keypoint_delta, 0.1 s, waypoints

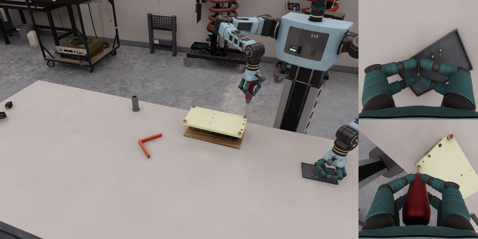R 350 682 1162, 3 100 -1, -91 2 -42, 8, tips 19 -13 129, 19 11 128, -19 10 127, -19 -11 128. L 658 913 817, -14 98 -12, -64 0 77, 4, tips 19 10 109, 19 -10 109, -19 -11 109, -19 10 109. Base. Camera 929, 0 59 81, 100 0 0

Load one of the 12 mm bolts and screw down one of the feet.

R499502500494501496508501503t500506497i502489495m502491496r502512494 L499500500498500504504500497i500500500m500500500r500500500 B500500500
